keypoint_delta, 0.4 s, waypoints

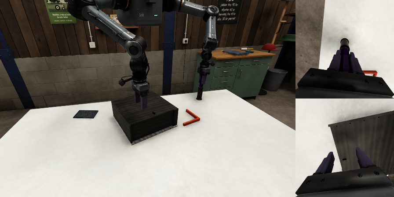R -44 373 660, 0 100 0, -49 0 87, 68. L 427 424 1087, 0 100 0, 27 0 -96, 27. Base. Camera 581, -1 46 89, 100 2 0

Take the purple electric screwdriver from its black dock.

R500500500 L501447500492501527506501474 B500500500
